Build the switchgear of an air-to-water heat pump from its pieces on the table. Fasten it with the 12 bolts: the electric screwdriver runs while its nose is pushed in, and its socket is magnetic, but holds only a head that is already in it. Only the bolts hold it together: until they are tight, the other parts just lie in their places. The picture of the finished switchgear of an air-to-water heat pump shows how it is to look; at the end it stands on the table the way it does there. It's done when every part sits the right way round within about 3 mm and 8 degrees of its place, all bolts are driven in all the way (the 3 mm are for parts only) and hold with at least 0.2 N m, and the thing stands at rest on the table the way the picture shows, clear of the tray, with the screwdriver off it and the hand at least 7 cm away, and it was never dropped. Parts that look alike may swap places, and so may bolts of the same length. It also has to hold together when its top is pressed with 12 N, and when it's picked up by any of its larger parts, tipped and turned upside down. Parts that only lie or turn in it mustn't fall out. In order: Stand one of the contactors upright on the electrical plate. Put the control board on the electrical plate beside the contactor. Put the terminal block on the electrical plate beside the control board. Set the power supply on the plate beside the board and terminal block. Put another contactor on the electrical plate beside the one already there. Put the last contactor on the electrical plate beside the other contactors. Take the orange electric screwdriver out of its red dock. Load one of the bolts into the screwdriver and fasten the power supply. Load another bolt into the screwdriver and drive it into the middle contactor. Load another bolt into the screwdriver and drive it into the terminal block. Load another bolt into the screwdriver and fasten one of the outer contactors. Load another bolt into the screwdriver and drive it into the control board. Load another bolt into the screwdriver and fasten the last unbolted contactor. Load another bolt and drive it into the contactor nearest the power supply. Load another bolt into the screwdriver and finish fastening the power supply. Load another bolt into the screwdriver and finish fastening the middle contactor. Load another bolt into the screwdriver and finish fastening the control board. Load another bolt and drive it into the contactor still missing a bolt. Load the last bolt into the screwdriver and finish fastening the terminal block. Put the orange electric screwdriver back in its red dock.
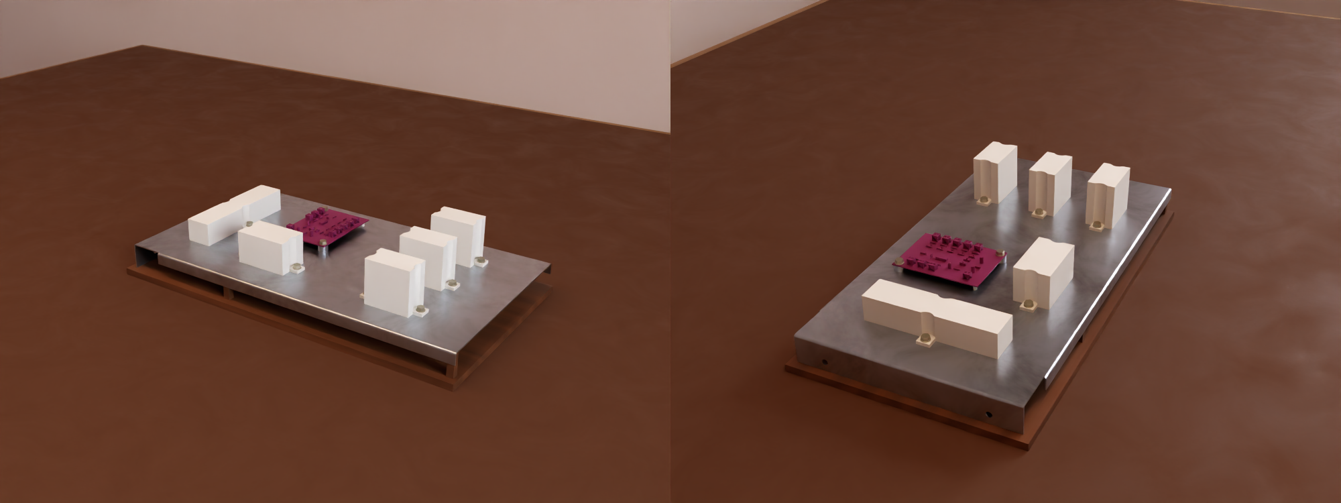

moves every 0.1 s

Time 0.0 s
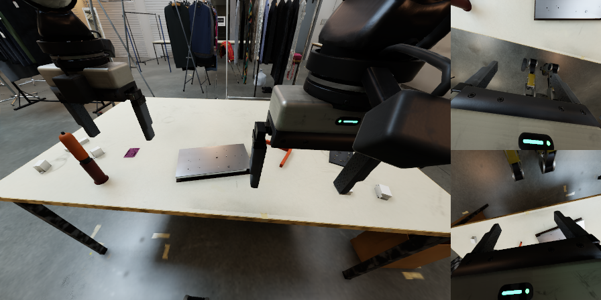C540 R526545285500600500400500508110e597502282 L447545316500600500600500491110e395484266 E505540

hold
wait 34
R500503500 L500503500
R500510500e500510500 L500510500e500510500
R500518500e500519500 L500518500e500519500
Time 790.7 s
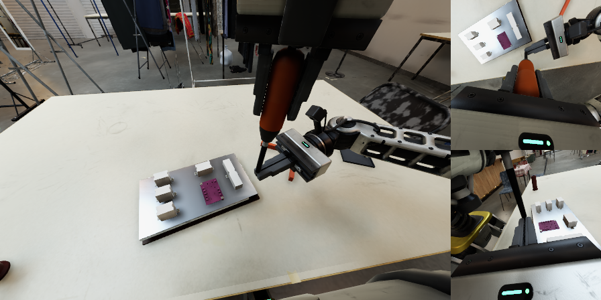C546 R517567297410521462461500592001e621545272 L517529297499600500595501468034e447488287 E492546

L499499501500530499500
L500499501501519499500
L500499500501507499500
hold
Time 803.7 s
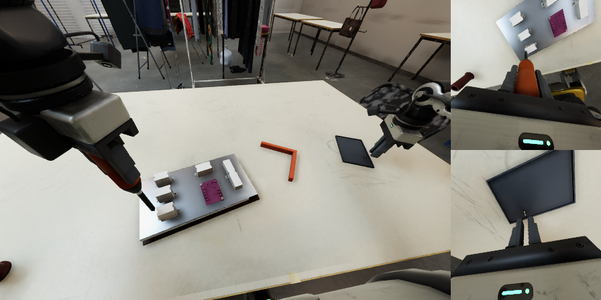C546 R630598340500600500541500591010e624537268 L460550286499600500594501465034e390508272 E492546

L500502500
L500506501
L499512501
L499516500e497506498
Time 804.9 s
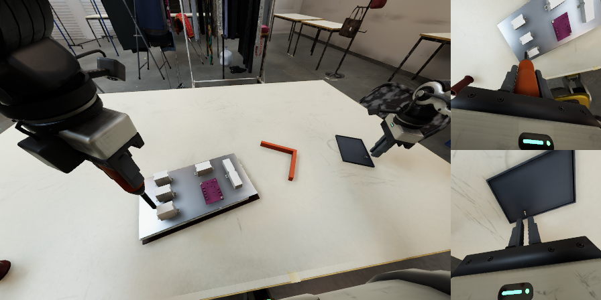C546 R630597340500600500541500591010e624536269 L459555287498600505594504465034e389510272 E492546

hold
hold
hold
hold
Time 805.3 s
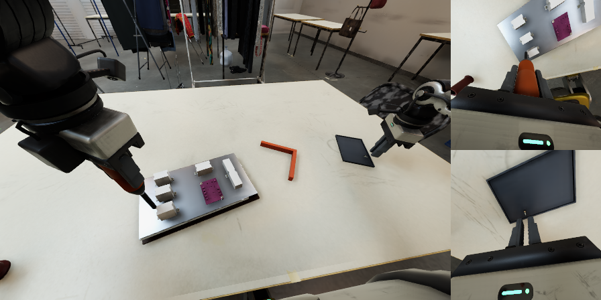C546 R630597340500600500541500591010e624536269 L459554287497600505594504466034e390509272 E492546

R499501501 L499500502500500500500
L499500502
R500499500
hold
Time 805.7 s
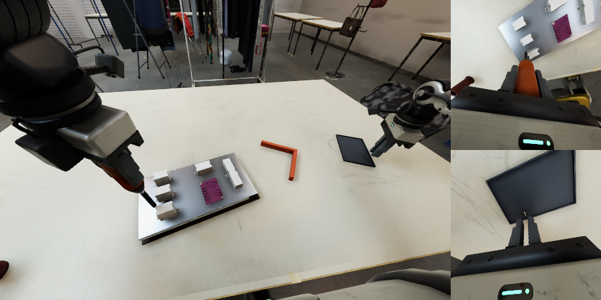C546 R630597340500600500541500591010e624535268 L459554287497600506594505466034e390509271 E492546

hold
hold
hold
hold
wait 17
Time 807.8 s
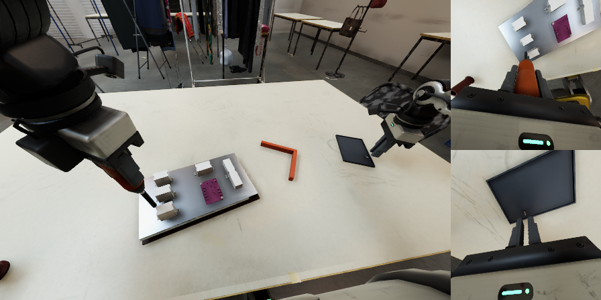C546 R630597340500600500541500591010e624535268 L459554287497600506594505466034e390509271 E492546

hold
hold
hold
hold
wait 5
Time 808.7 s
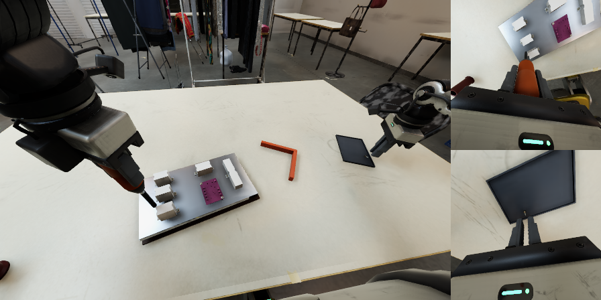C546 R630597340500600500541500591010e624535268 L459554287497600506594505466034e390509271 E492546

hold
hold
hold
hold
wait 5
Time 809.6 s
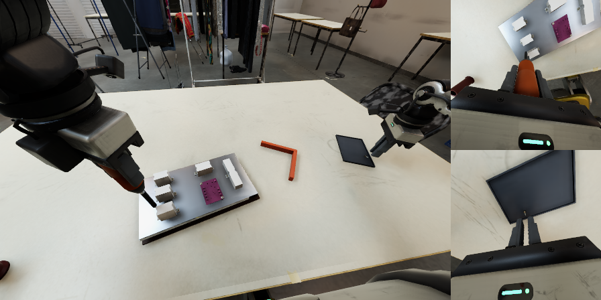C546 R630597340500600500541500591010e624535268 L459554287497600506594505466034e390509271 E492546

hold
hold
hold
hold
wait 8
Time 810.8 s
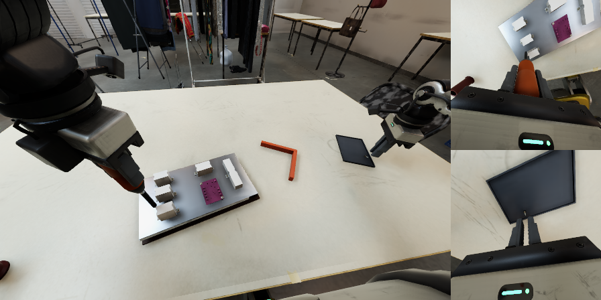C546 R630597340500600500541500591010e624536268 L459554287497600506594505466034e390509271 E492546

hold
hold
hold
hold
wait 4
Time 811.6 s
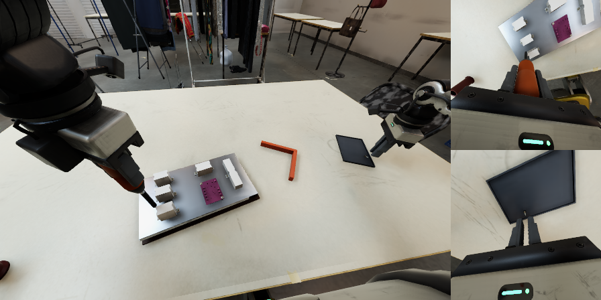C546 R630597340500600500541500591010e624536268 L459554287497600506594505466034e390509271 E492546

hold
hold
hold
hold
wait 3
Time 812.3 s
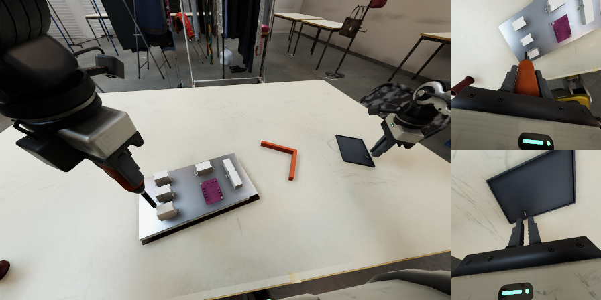C546 R630597340500600500541500591010e624536268 L459554287497600506594505466034e390509271 E492546

hold
hold
hold
hold
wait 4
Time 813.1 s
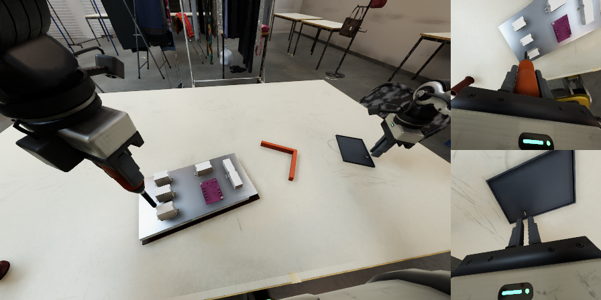C546 R630597340500600500541500591010e624536268 L459554287497600506594505466034e390509271 E492546

hold
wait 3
L500500498
L499498499
L499496499
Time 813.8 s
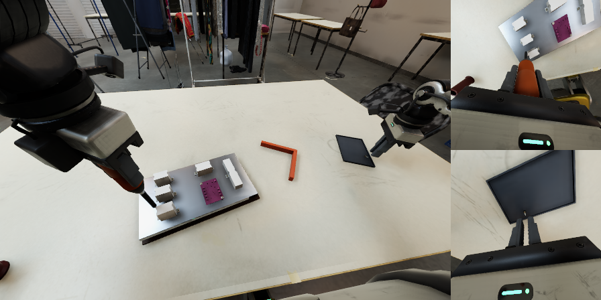C546 R630597340500600500541500591010e624536268 L459554287497600506594505465034e390509271 E492546

L499493500
L500489500500500500500
L500489500
L500491500
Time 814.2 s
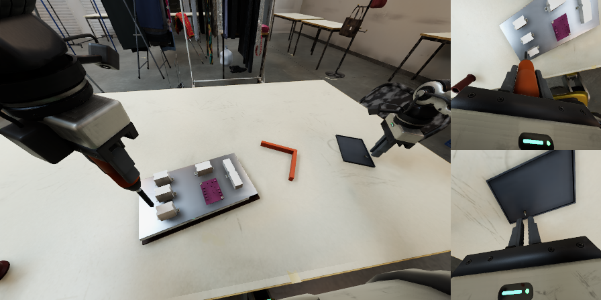C546 R630597340500600500541500591010e624536268 L458550287497600505594504466034e390508271 E492546

L501495499499500499500
L501498498498500499500
L501499498498501499500
L501499497498501499500
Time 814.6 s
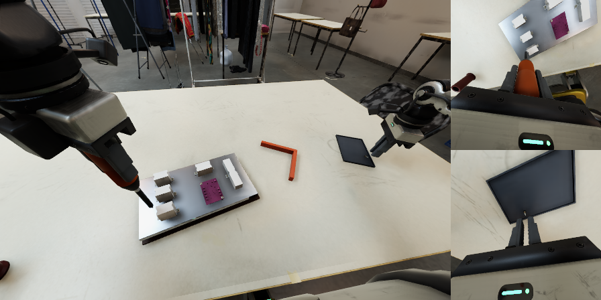C546 R630597340500600500541500591010e624535268 L459549286499600502594502465034e390508271 E492546

L501500497
L501501498499500499500
L501500498498500499500
hold
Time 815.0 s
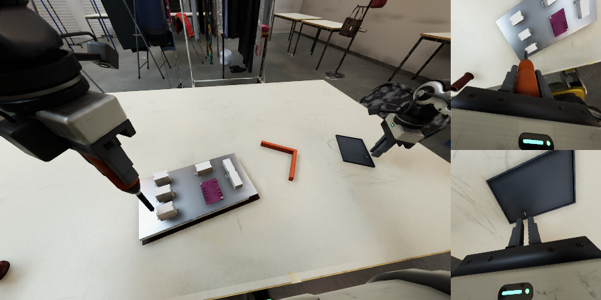C546 R630597340500600500541500591010e624536268 L459550285500600500594500465034e390509271 E492546

L500500499
hold
L500499500
hold
hold
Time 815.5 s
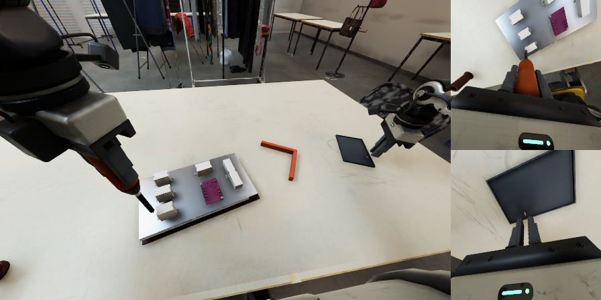C546 R630597340500600500541500591010e624536268 L459550285500600499594500465034e390509271 E492546

hold
hold
hold
hold
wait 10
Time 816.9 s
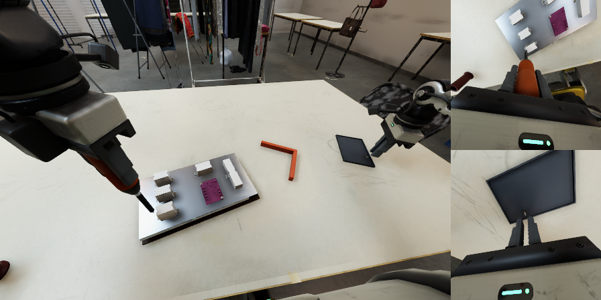C546 R630597340500600500541500591010e624536268 L459550285500600499594500465034e390509271 E492546

hold
hold
hold
hold
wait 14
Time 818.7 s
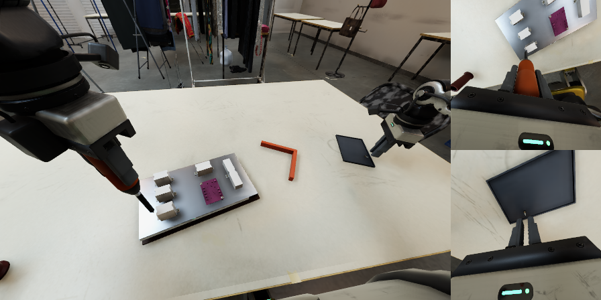C546 R630597340500600500541500591010e624536268 L459550285500600499594500465034e390509271 E492546

hold
hold
hold
hold
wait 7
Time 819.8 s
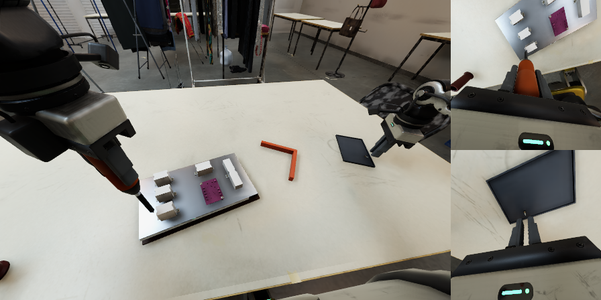C546 R630597340500600500541500591010e624536268 L459550285500600499594500465034e390509271 E492546

hold
hold
hold
hold
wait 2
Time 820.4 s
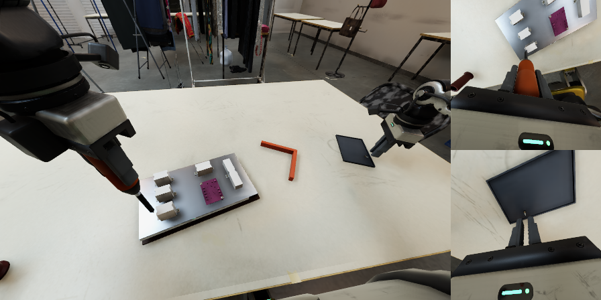C546 R630597340500600500541500591010e624536268 L459550285500600499594500465034e390509271 E492546

hold
hold
hold
hold
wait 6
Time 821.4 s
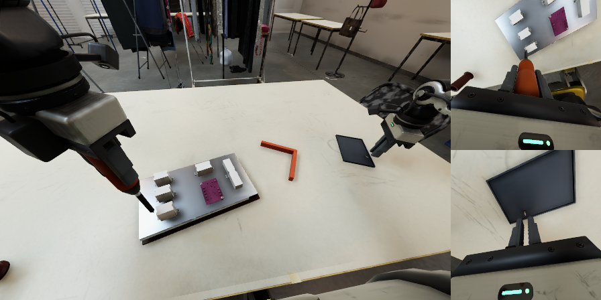C546 R630597340500600500541500591010e624536268 L459550285500600499594500465034e390509271 E492546

hold
hold
hold
hold
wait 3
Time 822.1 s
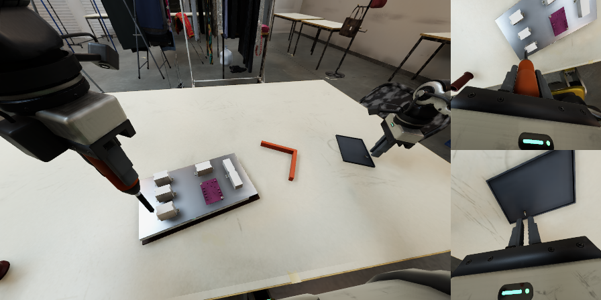C546 R630597340500600500541500591010e624536268 L459550285500600499594500465034e390509271 E492546

hold
hold
hold
hold
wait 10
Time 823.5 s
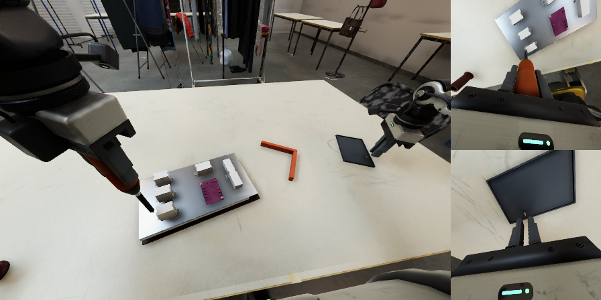C546 R630597340500600500541500591010e624536268 L459550285500600499594500465034e390509271 E492546

hold
hold
hold
hold
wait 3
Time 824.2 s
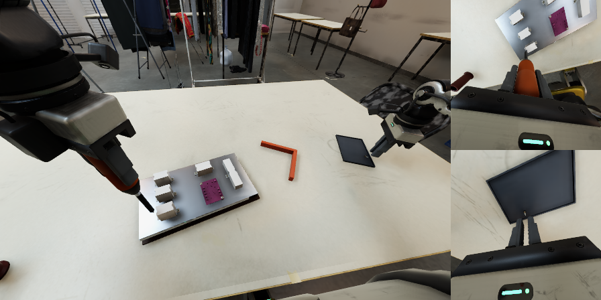C546 R630597340500600500541500591010e624536268 L459550285500600499594500465034e390509271 E492546

hold
hold
hold
hold
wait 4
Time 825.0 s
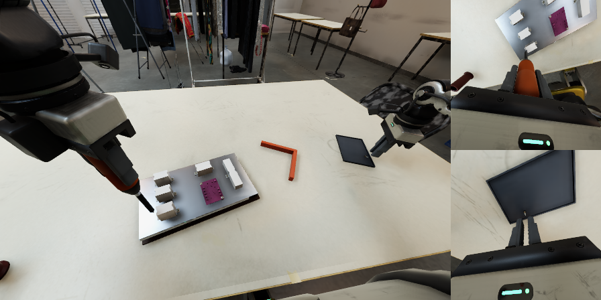C546 R630597340500600500541500591010e624536268 L459550285500600499594500465034e390509271 E492546

hold
hold
hold
hold
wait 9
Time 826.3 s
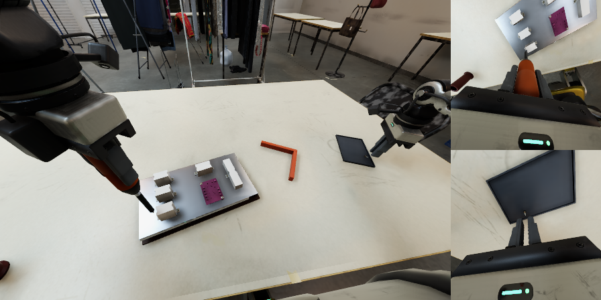C546 R630597340500600500541500591010e624536268 L459550285500600499594500465034e390509271 E492546

hold
hold
hold
hold
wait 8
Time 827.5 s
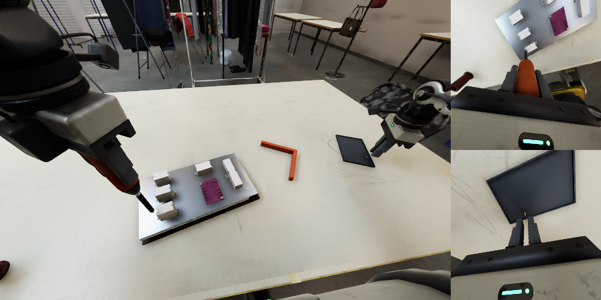C546 R630597340500600500541500591010e624536268 L459550285500600499594500465034e390509271 E492546

hold
hold
hold
hold
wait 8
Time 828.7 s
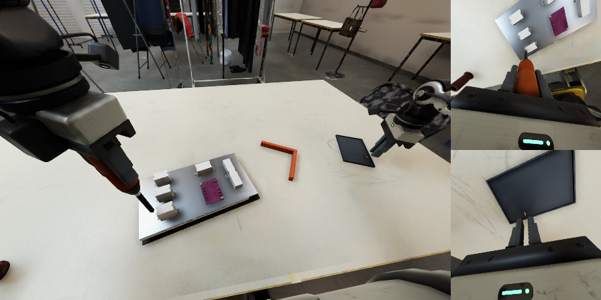C546 R630597340500600500541500591010e624536268 L459550285500600499594500465034e390509271 E492546

hold
hold
hold
hold
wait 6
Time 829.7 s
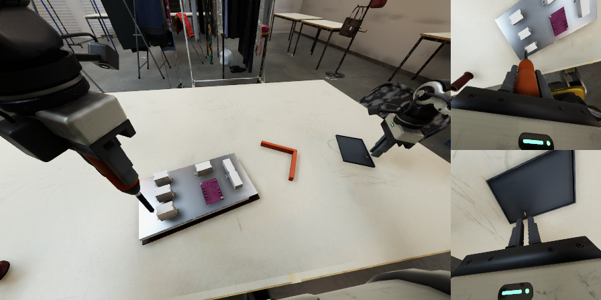C546 R630597340500600500541500591010e624536268 L459550285500600499594500465034e390509271 E492546

hold
hold
hold
hold
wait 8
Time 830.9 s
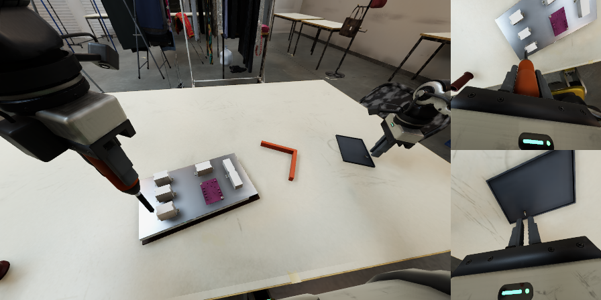C546 R630597340500600500541500591010e624536268 L459550285500600499594500465034e390509271 E492546

hold
hold
hold
hold
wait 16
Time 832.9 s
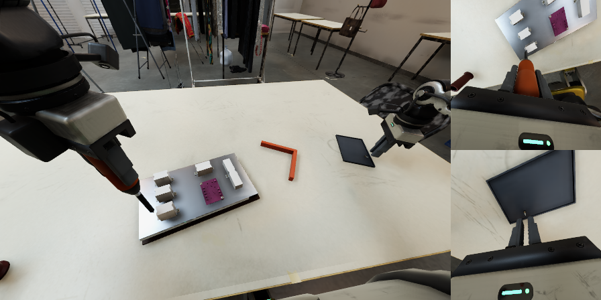C546 R630597340500600500541500591010e624536268 L459550285500600499594500465034e390509271 E492546

hold
hold
L496498498
L488495495
R500500500 L483493493
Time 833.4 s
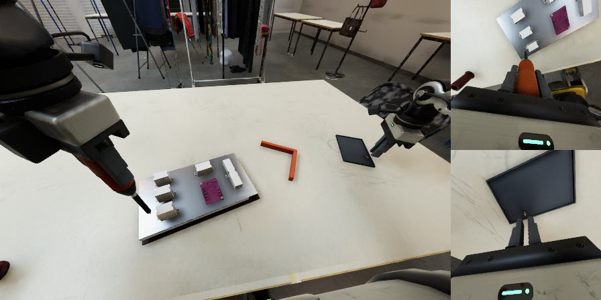C546 R630597340500600500541500591010e624535268 L457549284500600499594500465034e388509269 E492546

L484493493
L488494495e492499488
hold
hold
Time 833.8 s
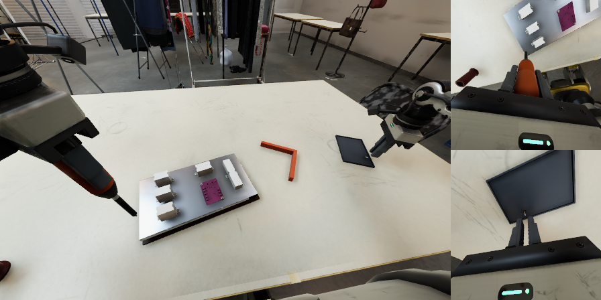C546 R630598340500600500541500591010e624536268 L452548282500600500594500465034e384510264 E492546

hold
hold
hold
hold
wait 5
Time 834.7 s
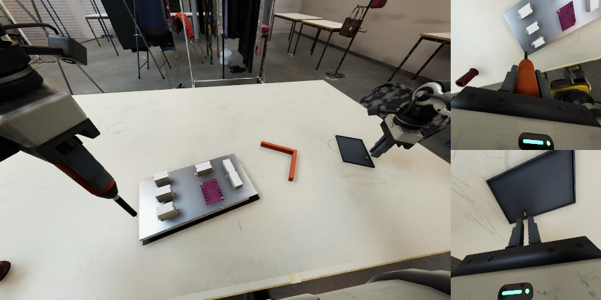C546 R630598340500600500541500591010e624536268 L452548282500600499594500465034e384510264 E492546

hold
hold
hold
hold
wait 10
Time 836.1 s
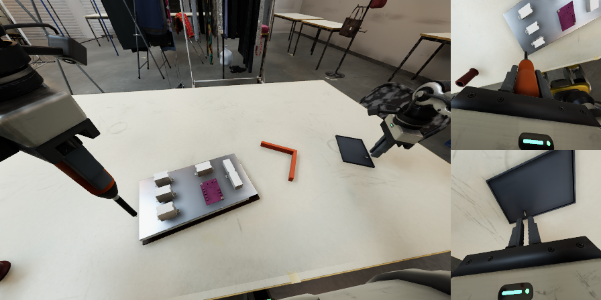C546 R630598340500600500541500591010e624536268 L452548282500600499594500465034e384510264 E492546

hold
hold
hold
hold
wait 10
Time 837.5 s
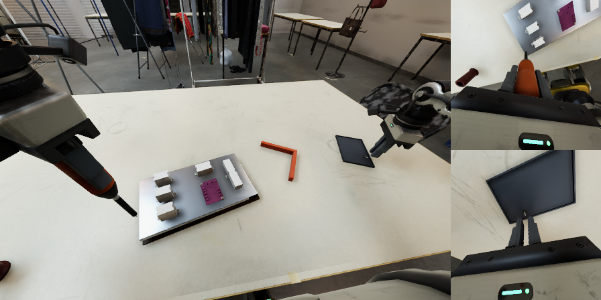C546 R630598340500600500541500591010e624536268 L452548282500600499594500465034e384510264 E492546

hold
hold
hold
hold
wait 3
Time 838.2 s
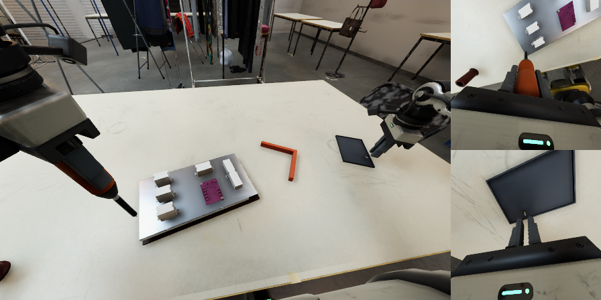C546 R630598340500600500541500591010e624536268 L452548282500600499594500465034e384510264 E492546

hold
hold
hold
hold
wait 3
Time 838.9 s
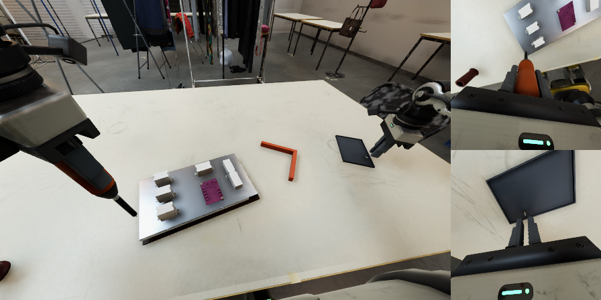C546 R630598340500600500541500591010e624536268 L452548282500600499594500465034e384510264 E492546

hold
hold
hold
hold
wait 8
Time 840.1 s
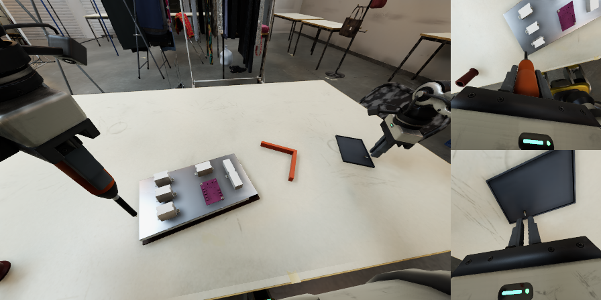C546 R630598340500600500541500591010e624536268 L452548282500600499594500465034e384510264 E492546

hold
hold
hold
hold
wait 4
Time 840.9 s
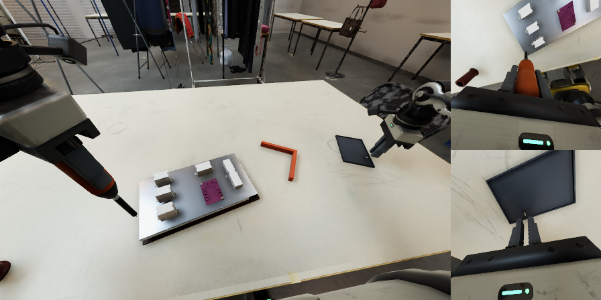C546 R630598340500600500541500591010e624536268 L452548282500600499594500465034e384510264 E492546

L502500501
L505500503
L509501504
L512502505
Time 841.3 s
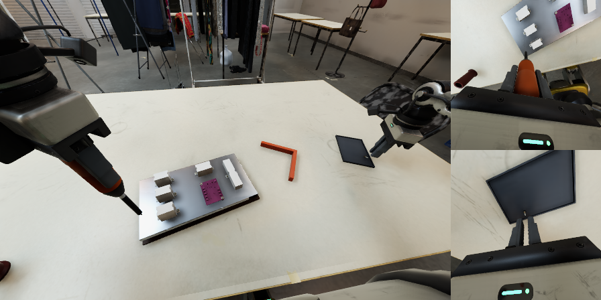C546 R630598340500600500541500591010e624536268 L455548283500600499594500465034e386510266 E492546

L513502506
L511502505
L507501503
L504499502501500500500
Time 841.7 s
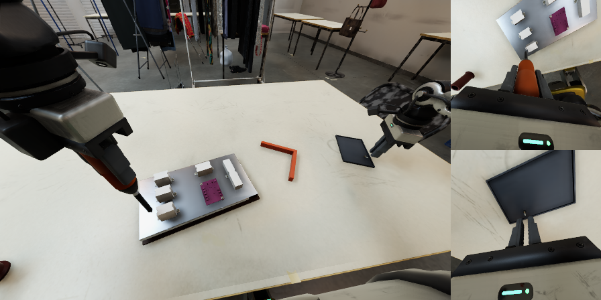C546 R630598340500600500541500591010e624536268 L459549285500600499594500465034e389509271 E492546

hold
hold
hold
hold
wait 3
